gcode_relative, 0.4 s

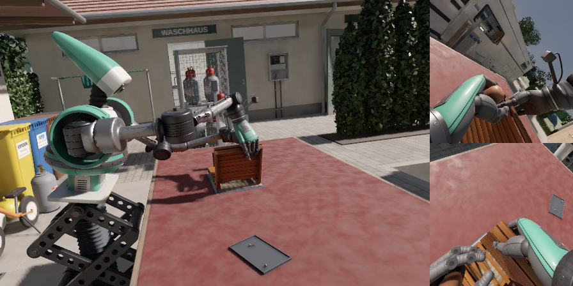R 635 -4 166, 4 47 -88, 37 -83 -43, 0, tips 25 46 124, 20 68 122, 3 53 127, -12 55 121, -28 103 103. L 638 46 207, -23 -97 -1, -97 23 -2, 18, tips 15 -30 125, 21 -63 126, 4 -63 125, -13 -63 121, -27 -66 109. Base. Camera 359 -1144 481, 12 97 -22, 99 -14 -9

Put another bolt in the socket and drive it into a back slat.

T1 M100 (middle) 0.4 -1.3 0.1
T1 M100 (ring) 0.5 -3.2 -1.8
T2 G91 G1 X-14.8 Y20.3 Z-0.2 A0.0 B0.0 C0.0 S16.4
